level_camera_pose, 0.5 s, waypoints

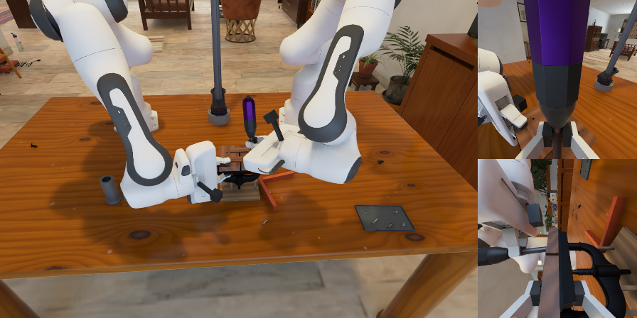R -31 537 622, 91 0 41, 0 100 0, 34. L 46 461 649, -79 15 59, 60 -3 80, 11. Camera 669, 1 63 78, 100 -1 0
R492634406591500541500600500034 L511615412421515559560497580011

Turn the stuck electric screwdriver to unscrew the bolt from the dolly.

R492634406591500542500600500000 L511615412404514525525498597000
